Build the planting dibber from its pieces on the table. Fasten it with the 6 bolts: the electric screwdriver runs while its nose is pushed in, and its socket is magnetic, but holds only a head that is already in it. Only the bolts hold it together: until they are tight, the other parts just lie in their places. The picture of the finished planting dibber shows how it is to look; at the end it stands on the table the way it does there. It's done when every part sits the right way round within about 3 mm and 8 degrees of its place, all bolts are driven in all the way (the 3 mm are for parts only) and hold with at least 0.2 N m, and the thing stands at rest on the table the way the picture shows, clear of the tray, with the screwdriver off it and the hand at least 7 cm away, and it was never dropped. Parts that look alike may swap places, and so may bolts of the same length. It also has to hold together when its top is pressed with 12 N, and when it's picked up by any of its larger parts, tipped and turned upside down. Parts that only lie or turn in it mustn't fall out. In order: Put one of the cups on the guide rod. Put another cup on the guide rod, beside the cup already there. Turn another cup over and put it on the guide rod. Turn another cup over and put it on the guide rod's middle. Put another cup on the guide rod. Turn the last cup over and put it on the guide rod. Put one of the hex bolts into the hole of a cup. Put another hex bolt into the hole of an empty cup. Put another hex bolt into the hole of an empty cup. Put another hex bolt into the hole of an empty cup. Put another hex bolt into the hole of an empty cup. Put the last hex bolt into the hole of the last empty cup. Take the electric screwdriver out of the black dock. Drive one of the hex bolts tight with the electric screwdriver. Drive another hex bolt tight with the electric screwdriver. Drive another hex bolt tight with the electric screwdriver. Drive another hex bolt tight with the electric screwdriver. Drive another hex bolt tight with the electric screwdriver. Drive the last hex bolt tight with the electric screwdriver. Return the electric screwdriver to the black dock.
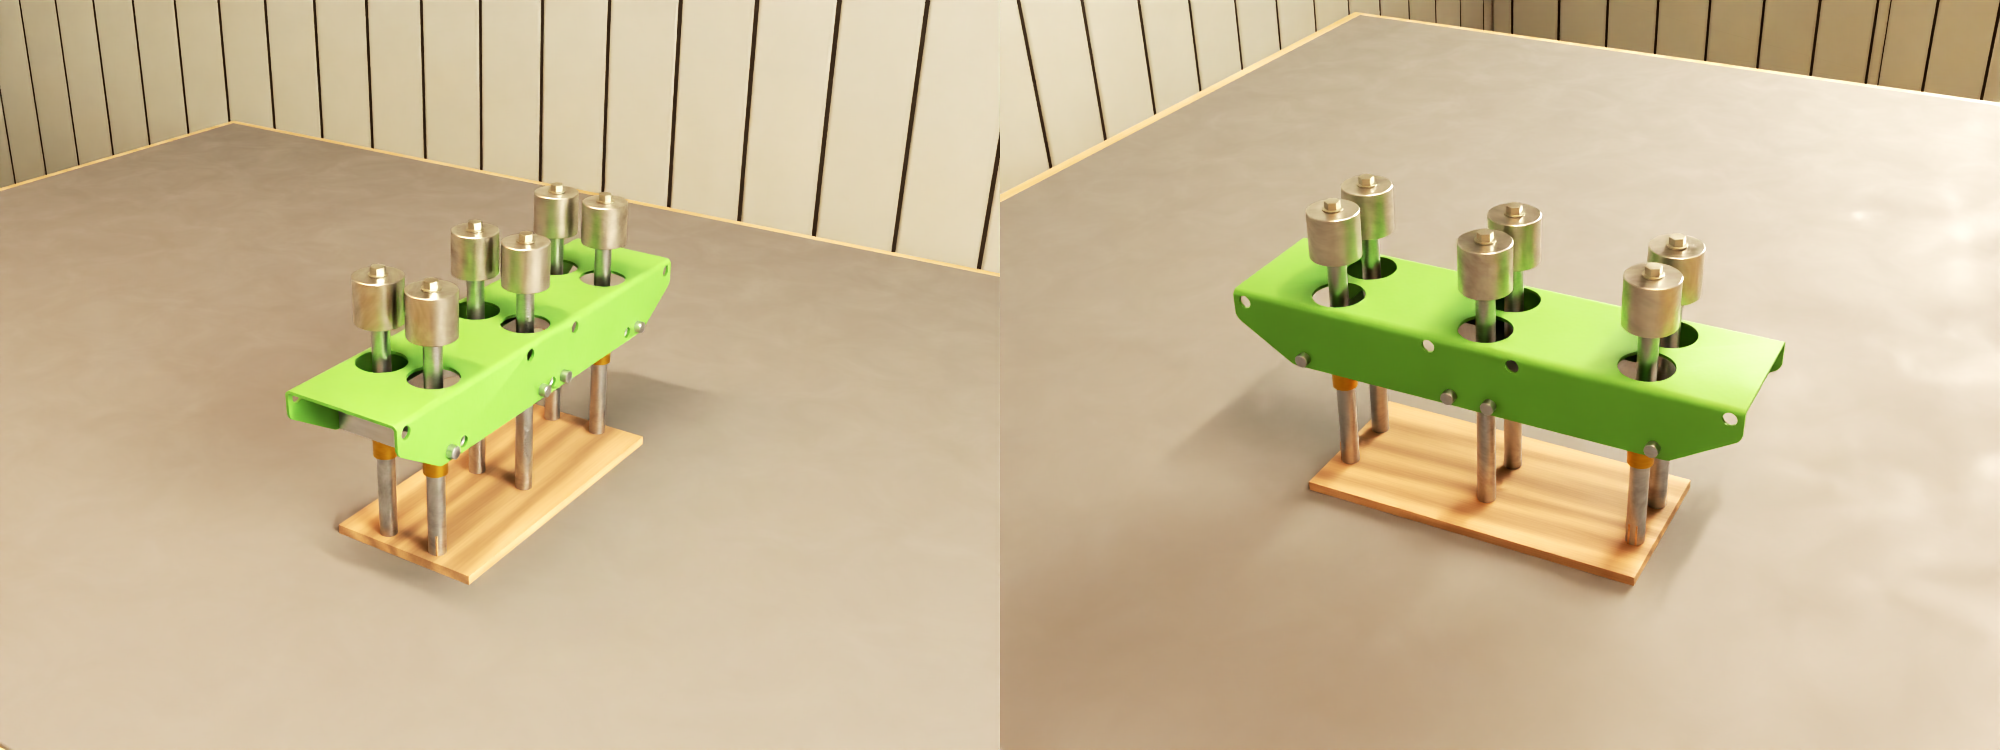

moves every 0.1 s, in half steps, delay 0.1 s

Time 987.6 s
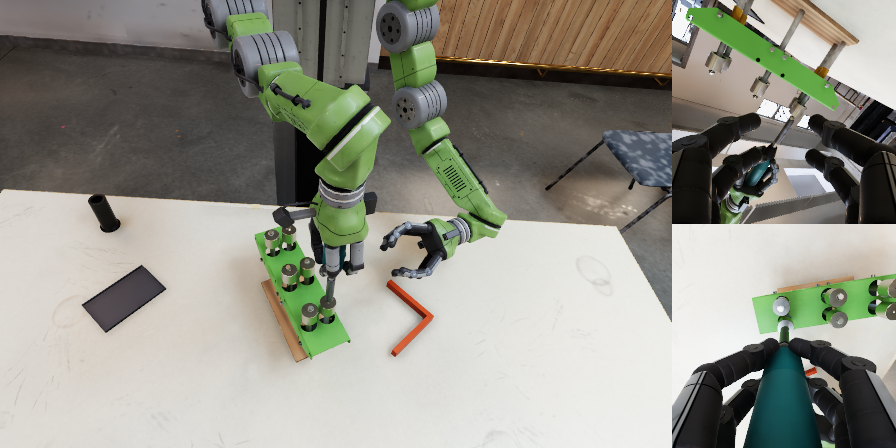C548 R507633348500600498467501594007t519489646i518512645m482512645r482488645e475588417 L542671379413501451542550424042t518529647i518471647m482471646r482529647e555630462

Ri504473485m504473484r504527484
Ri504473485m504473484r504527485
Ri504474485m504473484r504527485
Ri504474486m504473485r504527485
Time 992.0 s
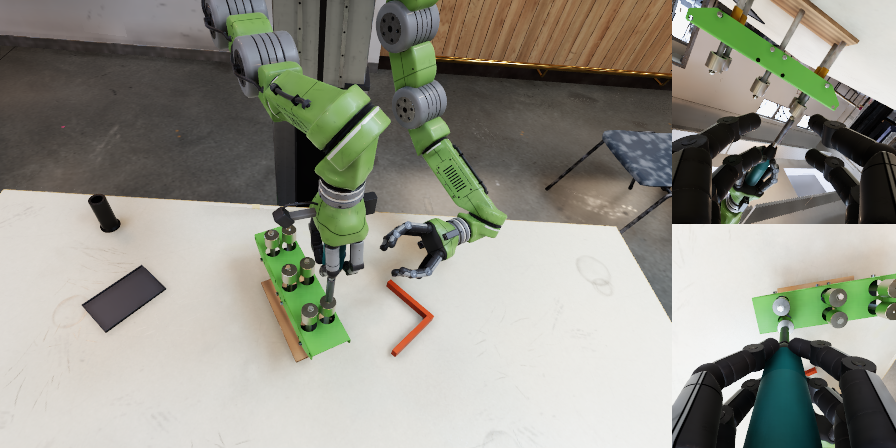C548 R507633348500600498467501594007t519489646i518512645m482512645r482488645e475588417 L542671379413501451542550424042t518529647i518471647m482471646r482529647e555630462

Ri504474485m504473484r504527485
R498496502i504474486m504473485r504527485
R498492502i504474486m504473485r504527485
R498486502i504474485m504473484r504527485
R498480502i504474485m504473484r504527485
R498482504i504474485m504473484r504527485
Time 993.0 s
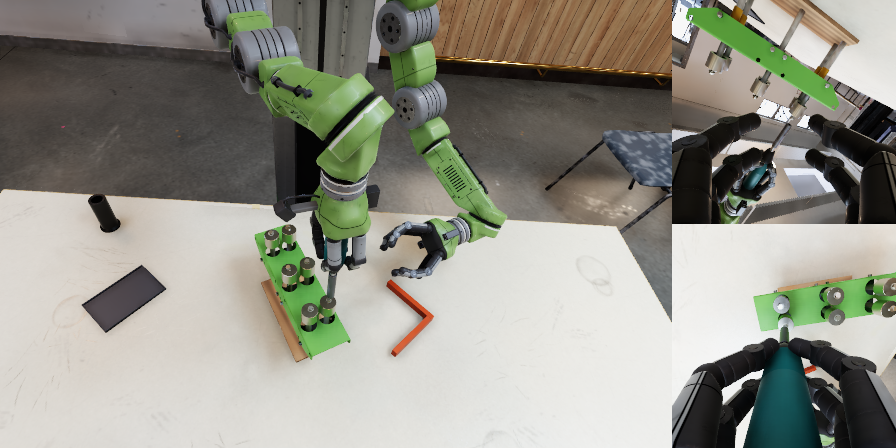C548 R507630348500600498467501594007t519489646i518512645m482512645r482488645e475586416 L542671379413501451542550424042t518529647i518471647m482471646r482529647e555630462

Ri504474485m504473484r504527485
Ri504474486m504473484r504527485
Ri504474486m504473484r504527485
Ri504474486m504473484r504527485
Ri504474485m504473484r504527485
Ri504474485m504473484r504527485
Ri504474486m504473484r504527485
Ri504474486m504473484r504527485
Ri504474486m504473484r504527485
Ri504474486m504473484r504527485
Ri504474486m504473484r504527485
Ri504474486m504473484r504527485
Ri504474486m504473484r504527485
Ri504474486m504473484r504527485
Ri504474486m504473484r504527485
Ri504474486m504473484r504527485
Ri504474486m504473484r504527485
Ri504474486m504473484r504527485
Ri504474486m504473484r504527485
Ri504474486m504473484r504527485
Ri504474486m504473484r504527485
Ri504474486m504473484r504527485
Ri504474486m504473484r504527485
Ri504474486m504473484r504527485
Ri504474486m504473484r504527485
Ri504474486m504473484r504527485
Ri504474486m504473484r504527485
Ri504474486m504473484r504527485
Ri504474486m504473484r504527485
Ri504474486m504473484r504527485
Ri504474486m504473484r504527485
Ri504474486m504473484r504527485
Ri504474486m504473484r504526485
Ri504474486m504473484r504526485
Ri504474486m504473484r504527485
Ri504474486m504473484r504527485
Ri504474486m504473484r504527485
Ri504474486m504473484r504526485
Ri504474486m504473484r504526485
Ri504474486m504473484r504526485
Ri504474485m504473484r504527485
Ri504474485m504473484r504527485
Ri504474486m504473484r504526485
Ri504474486m504473484r504526485
Ri504474486m504473484r504526485
Ri504474485m504473484r504526485
Ri504474485m504473484r504526485
Ri504474486m504473484r504526485
Ri504474486m504473484r504526485
Ri504474486m504473484r504526485
Ri504474485m504473484r504526485
Ri504474485m504473484r504526485
Ri504474485m504473484r504526485
Ri504474486m504473484r504526485
Ri504474486m504473484r504526485
Ri504474485m504473484r504526485
Ri504474485m504473484r504526485
Ri504474485m504473484r504526485
Ri504474485m504473484r504526485
Ri504474485m504473484r504526485
Ri504474485m504473484r504526485
Ri504474485m504473484r504526485
Ri504474485m504473484r504526485
Ri504474485m504473484r504526485
Ri504474485m504473484r504526485
Ri504474485m504473484r504526485
Ri504474485m504473484r504526485
Ri504474485m504473484r504526485
Ri504474485m504473484r504526485
Ri504474485m504473484r504526485
Ri504474485m504473484r504526485
Ri504474485m504473484r504526485
Ri504474485m504473484r504526485
Ri504474485m504473484r504526485
Ri504474485m504473484r504526485
Ri504474486m504473484r504526485
Ri504474486m504472484r504526485
Ri504474485m504472484r504526485
Ri504474485m504473484r504526485
Ri504474486m504473484r504526486
Ri504474486m504473484r504526485
Ri504474486m504472484r504526485
Ri504474485m504472484r504526485
Ri504474486m504473484r504526486
Ri504474486m504473484r504526486
Ri504474486m504473484r504526485
Ri505474486m504472484r504526485
Ri505474486m504472484r504526485
Ri505474486m504473484r504526485
Ri505474486m504473484r504526485
Ri505474486m504473484r504526485
Ri505474486m504472484r504526485
Ri505474486m504472484r504526485
Ri505474486m504473484r504526485
Ri505474486m504473484r504526485
Ri505474486m504473484r504526485
Ri505474486m504472484r504526485
Ri505474486m504472484r504526485
Ri505474486m504472484r504526485
Ri505474486m504473484r504526485
Ri505474486m504473484r504526485
Ri505474486m504472484r504526485
Ri505474486m504472484r505526485
Ri505474486m504472484r505526485
Ri505474486m504473484r505526485
Ri505474486m504473484r505526485
Ri505474486m504472484r505526485
Ri505474486m504472484r505526486
Ri505474486m504472484r505526486
Ri505474486m504473484r505526485
Ri505474486m504473484r505526485
Ri505474486m504472484r505526485
Ri505474486m504472484r505526485
Ri505474486m504472484r505526485
Ri505474486m504472484r505526485
Ri505474486m504472484r505526485
Ri505474486m504472484r505526485
Ri505474486m504472484r505526485
Ri505474486m504472484r505526485
Ri505474486m505472484r505526485
Rt497520489i505474486m505472484r505526485
Ri505474486m505472484r505526485
Ri505474486m505472484r505526486
Ri505474486m505472484r505526486
Ri505474486m504472484r505526486
Ri505474486m504472484r505526486
Ri505474486m504472484r505526486
Ri505474486m504472484r505526486
Ri505474486m504472484r505526486
Ri505474486m504472484r505526486
Ri505474486m504472484r505526486
Ri505474486m504472484r505526486
Ri505474486m504472484r505526486
Ri505474486m504472484r505526486
Ri505474486m504472484r505526486
Ri505474486m504472484r504526486
Ri505474486m504472484r504526486
Ri505474486m504472484r504526486
Ri505474486m504472484r504526486
Ri505474486m504472484r504526486
Ri505474486m504472484r504526486
Ri505474486m504472484r504526486
Ri505474486m504472484r504526486
Ri504474486m504472484r504526486
Ri504474486m504472484r504526486
Ri504474486m504472484r504526486
Ri504474486m504472484r504526486
Ri504474486m504472484r504526486
Ri504474486m504472484r504526486
Ri504474486m504472484r504526486
Ri504474486m504472484r504526486
Ri504474486m504472484r504526486
Ri504474486m504472484r504526486
Ri504474486m504472484r504526486
Ri504474486m504472484r504526486
Ri504474486m504472484r504526486
Ri504474486m504472484r504526486
Ri504474486m504472484r504526486
Ri504474486m504472484r504526486
Ri504474486m504472484r504526486
Ri504474486m504472484r504526486
Ri504474486m504472484r504526486
Ri504474486m504472484r504526486
Ri504474486m504472484r504526486
Ri504474486m504472484r504526486
Ri504474486m504472484r504526486
Ri504474486m504472484r504526486
Ri504474486m504472484r504526486
Ri504474486m504472484r504526486
Ri504474486m504472484r504526486
Ri504474486m504472484r504526486
Ri504474486m504472484r504526486
Ri504474486m504472484r504526486
Ri504474486m504472484r504526486
Ri504474486m504472484r504526486
Ri504474486m504472484r504526486
Ri504474486m504472484r504526486
Ri504474486m504472484r504526486
Ri504474486m504472484r504526486
Rt498520489i504474486m504472483r504526485
Ri504474486m504472483r504526485
Ri504474486m504472484r504526486
Ri504474486m504472484r504526486
Ri504474486m504472484r504526486
Ri504474486m504472484r504526486
Ri504474486m504472484r504526486
Ri504474486m504472484r504526486
Ri504474486m504472484r504526486
Ri504474486m504472484r504526486
Ri504474486m504472484r504526486
Ri504474486m504472484r504526486
Ri504474486m504472484r504526486
Ri504474486m504472484r504526486
Ri504474486m504472484r504526486
Ri504474486m504472484r504526486
Ri504474486m504472484r504526486
Ri504474486m504472484r504526486
Ri504474486m504472484r504526486
Ri504474486m504472484r504526486
Ri504474486m504472484r504526486
Ri504474486m504472483r504526485
Ri504474486m504472483r504526485
Ri504474486m504472484r504526486
Ri504474486m504472484r504526486
Ri504474486m504472484r504526486
Ri504474486m504472483r504526485
Ri504474486m504472483r504526485
Ri504474486m504472484r504526486
Ri504474486m504472484r504526486
Ri504474486m504472484r504526486
Ri504474486m504472483r504526485
Ri504474486m504472483r504526485
Ri504474486m504472483r504526485
Ri504474486m504472484r504526486
Ri504474486m504472484r504526486
Ri504474486m504472483r504526485
Ri504474486m504472483r504526485
Ri504474486m504472483r504526485
Ri504474486m504472484r504526486
Ri504474486m504472484r504526486
Ri504474486m504472483r504526485
Ri504474486m504472483r504526485
Ri504474486m504472483r504526485
Ri504474486m504472484r504526486
Ri504474486m504472484r504526486
Ri504474486m504472483r504526485
Ri504474486m504472483r504526485
Ri504474486m504472483r504526485
Ri504474486m504472484r504526486
Ri504474486m504472484r504526486
Ri504474486m504472483r504526485
Ri504474486m504472483r504526485
Ri504474486m504472483r504526485
Ri504474486m504472483r504526485
Ri504474486m504472483r504526485
Ri504474486m504472483r504526485
Ri504474486m504472484r504526486
Ri504474486m504472484r504526486
Ri504474486m504472483r504526485
Ri504474486m504472483r504526485
Ri504474486m504472483r504526485
Ri504474486m504472483r504526485
Ri504474486m504472483r504526485
Ri504474486m504472483r504526485
Ri504474486m504472483r504526485
Ri504474486m504472483r504526485
Ri504474486m504472483r504526485
Ri504474486m504472483r504526485
Ri504474486m504472483r504526485
Ri504474486m504472483r504526485
Ri504474486m504472483r504526485
Ri504474486m504472483r504526485
Ri504474486m504472483r504526485
Ri504474486m504472483r504526485
Ri504474486m504472483r504526485
Ri504474486m504472483r504526485
Ri504474486m504472483r504526485
Ri504474486m504472483r504526485
Ri504474486m504472483r504526485
Ri504474486m504472483r504526485
Ri504474486m504472483r504526485
Ri504474486m504472483r504526485
Ri504474486m504472483r504526485
Ri504474486m504472483r504526485
Ri504474486m504472483r504526485
Ri504474486m504472484r504526486
Ri504474486m504472484r504526486
Ri504474486m504472483r504526485
Ri504474486m504472483r504526485
Ri504474486m504472483r504526485
Ri504474486m504472483r504526485
Ri504474486m504472483r504526485
Ri504474486m504472484r504526486
Ri504474486m504472484r504526486
Ri504474486m504472483r504526485
Ri504474486m504472483r504526485
Ri504474486m504472483r504526485
Ri504474486m504472483r504526485
Ri504474486m504472484r504526486
Ri504474486m504472484r504526486
Ri504474486m504472483r504526485
Ri504474486m504472483r504526485
Ri504474486m504472483r504526485
Ri504474486m504472483r504526485
Ri504474486m504472484r504526486
Ri504474486m504472484r504526486
Ri504474486m504472483r504526485
Ri504474486m504472483r504526485
Ri504474486m504472483r504526485
Ri504474486m504472483r504526485
Ri505474486m504472484r504526486
Ri505474486m504472484r504526486
Ri505474486m504472483r504526485
Ri505474486m504472483r504526485
Ri505474486m504472483r504526485
Ri505474486m504472483r504526485
Ri505474486m504472484r504526486
Ri505474486m504472484r504526486
Ri505474486m504472483r504526485
Ri505474486m504472483r504526485
Ri505474486m504472483r504526485
Ri505474486m504472484r504526486
Ri505474486m504472484r504526486
Ri505474486m504472483r504526485
Ri505474486m504472483r504526485
Ri505474486m504472483r504526485
Ri505474486m504472484r504526486
Ri505474486m504472484r504526486
Ri505474486m504472483r504526485
Ri505474486m504472483r504526485
Ri505474486m504472483r505526485
Ri505474486m504472484r505526486
Ri505474486m504472484r505526486
Ri505474486m504472483r505526485
Ri505474486m504472483r505526485
Ri505474486m504472483r505526485
Ri505474486m504472484r505526486
Ri505474486m504472484r505526486
Ri505474486m504472483r505526485
Ri505474486m504472483r505526485
Ri505474486m504472483r505526485
Ri505474486m504472484r505526486
Ri505474486m504472484r505526486
Ri505474486m504472483r505526485
Ri505474486m504472483r505526485
Ri505474486m504472483r505526485
Ri505474486m504472484r505526486
Ri505474486m504472484r505526486
Ri505474486m504472483r505526485
Ri505474486m504472483r505526485
R496496504498508500500i505474486m504472483r505526485
R495498506498520500500i505474486m504472484r505526486
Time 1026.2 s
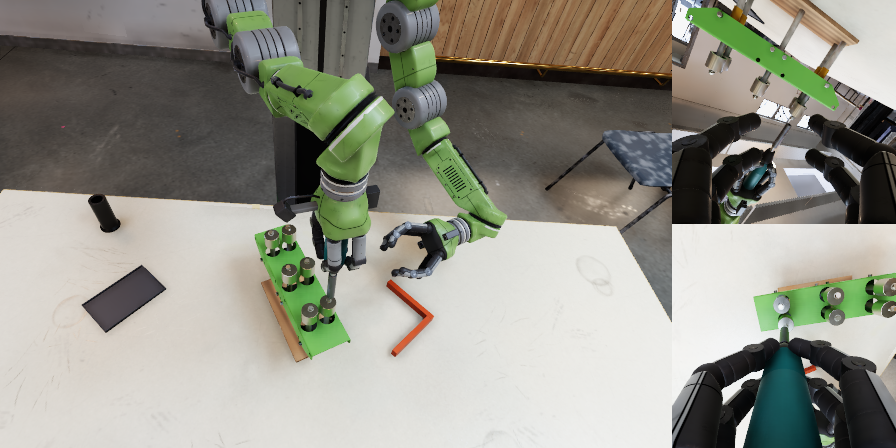C548 R507630348500600498467501594007t519489646i518512645m482512645r482488645e475586416 L542671379413501451542550424042t518529647i518471647m482471646r482529647e555630462

R494498504500528500500i505474486m504472484r505526486
R494498502500530500500i505474486m504472483r505526485
R494498502500530500500i505474486m504472483r505526485
R494500504500530500500i505474486m504472483r505526485
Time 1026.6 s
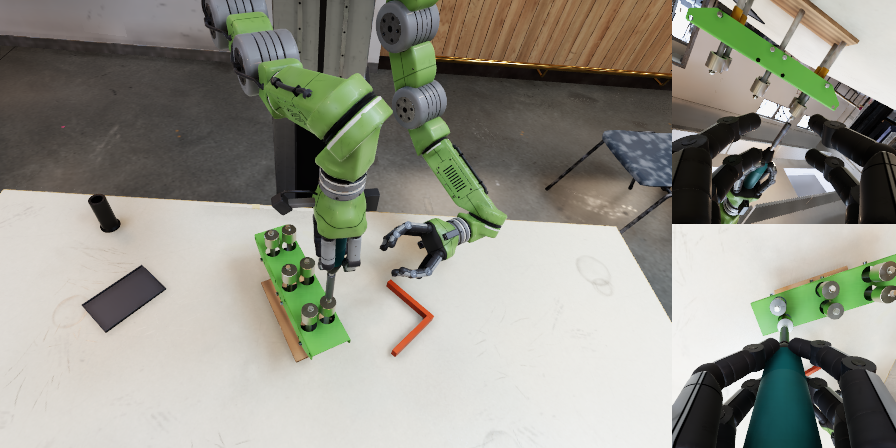C548 R507630348499600498484502599007t519489646i518512645m482512645r482488645e475587416 L542671379413501451542550424042t518529647i518471647m482471646r482529647e555630462

R494498504500530500500i505474486m504472484r505526486
R495498506500530500500i505474486m504472484r505526486
R495498506500522500500i505474486m504472483r505526485
R496498504500510500500i505474486m504472483r505526485
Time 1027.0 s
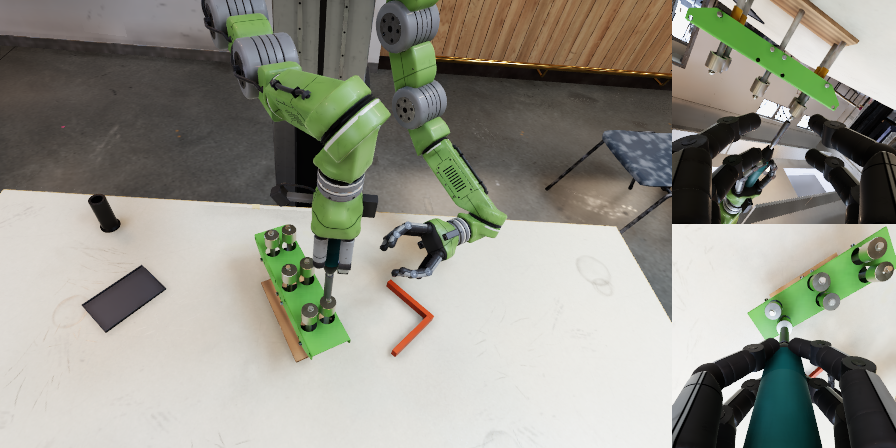C548 R506631349499600498507502600007t519489646i518512645m482512645r482488645e475589417 L542671379413501451542550424042t518529647i518471647m482471646r482529647e555630462

Ri505474486m504472483r505526485
Ri505474486m504472484r505526486
Ri505474486m504472484r505526486
Ri505474486m504472483r505526485
Ri505474486m504472483r505526485
Ri505474486m504472483r505526485
Ri505474486m504472484r505526486
Ri505474486m504472484r505526486
Ri505474486m504472483r505526485
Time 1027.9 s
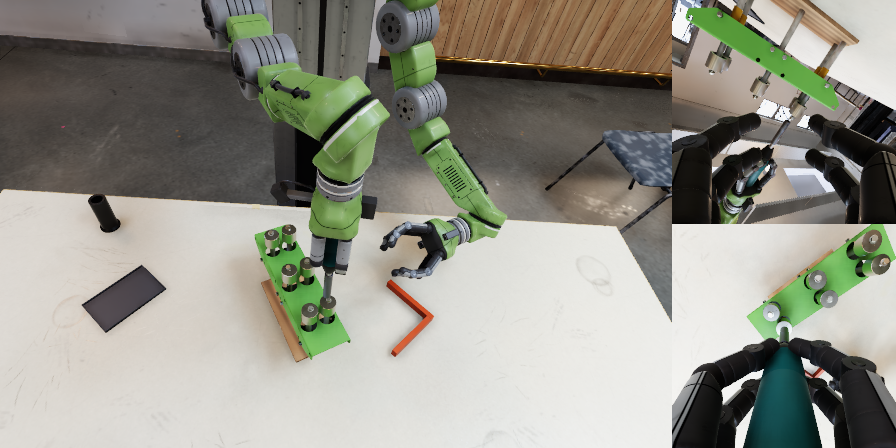C548 R506631349499600498511502599007t519489646i518512645m482512645r482488645e475589417 L542671379413501451542550424042t518529647i518471647m482471646r482529647e555630462

Ri505474486m505472483r505526485
Ri505474486m505472483r505526485
Ri505474486m505472484r505526486
Ri505474486m505472484r505526486
Ri505474486m505472483r505526485
Ri505474486m505472483r505526485
Ri505474486m505472483r505526485
Ri505474486m505472484r505526486
Ri505474486m505472484r505526486
Ri505474486m505472483r505526485
Ri505474486m505472483r505526485
Ri505474486m505472483r505526485
Ri505474486m505472484r505526486
Ri505474486m505472484r505526486
Ri505474486m505472483r505526485
Ri505474486m505472483r505526485
Ri505474486m505472483r505526485
Ri505474486m505472484r505526486
Ri505474486m505472484r505526486
Ri505474486m505472483r505526485
Ri505474486m505472483r505526485
Ri505474486m505472483r505526485
Ri505474486m505472484r505526486
Ri505474486m505472484r505526486
Ri505474486m505472483r505526485
Ri505474486m505472483r505526485
Ri505474486m505472483r505526485
Ri505474486m505472484r505526486
Ri505474486m505472484r505526486
Ri505474486m505472484r505526486
Ri505474486m505472483r505526485
Ri505474486m505472483r505526485
Ri505474486m505472483r505526485
Ri505474486m505472484r505526486
Ri505474486m505472484r505526486
Ri505474486m505472484r505526486
Ri505474486m505472483r505526485
Ri505474486m505472483r505526485
Ri505474486m505472484r505526486
Ri505474486m505472484r505526486
Ri505474486m505472484r505526486
Ri505474486m505472483r505526485
Ri505474486m505472483r505526485
R500500502i505474486m505472484r505526486
R502504502i505474486m505472484r505526486
R500504504i505474486m505472484r505526486
R498504504i505474486m505472483r505526485
R498504504i505474486m505472483r505526485
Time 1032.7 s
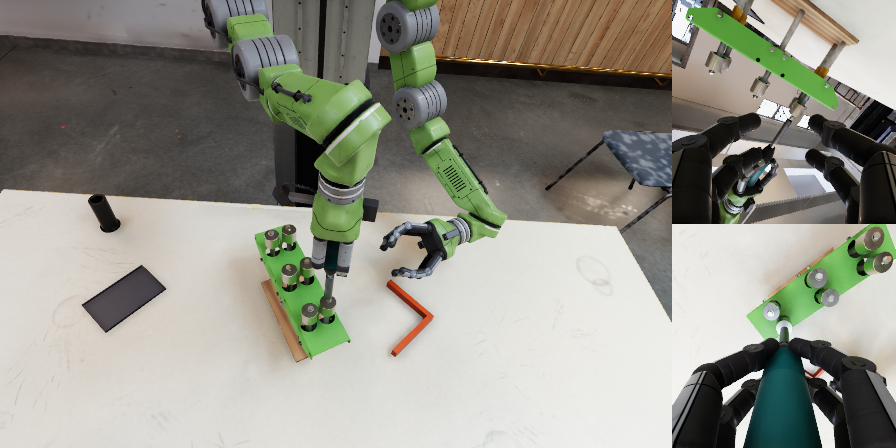C548 R507632349499600498511502599007t519489646i518512645m482512645r482488645e475590417 L542671379413501451542550425042t518529647i518471647m482471646r482529647e555630462

R500502502i505474486m505472483r505526485
Ri505474486m505472484r505526486
R498498500i505474486m505472484r505526486
R498498500i505474486m505472484r505526486
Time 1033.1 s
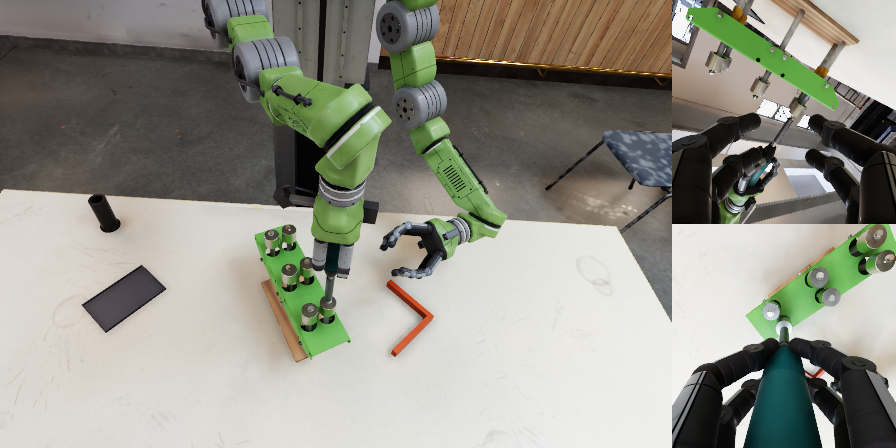C548 R507633349499600498511502599007t519489646i518512645m482512645r482488645e475591417 L541671379413501451542550424042t518529647i518471647m482471646r482529647e555630462

R500498500i505474486m505472483r505526485
Ri505474486m505472483r505526485
R500498502i505474486m505472484r505526486
Ri505474486m505472484r505526486
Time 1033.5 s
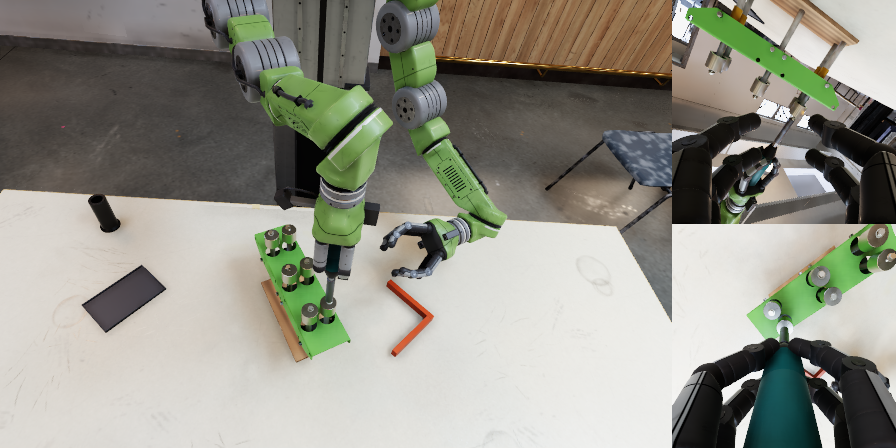C548 R507633348499600498511502599007t519489646i518512645m482512645r482488645e475590416 L542671379413501451542550424042t518529647i518471647m482471646r482529647e555630462

Ri505474486m505472484r505526486
Ri505474486m505472484r505526486
R496498504i505474486m505472483r505526485
Ri505474486m505472483r505526485
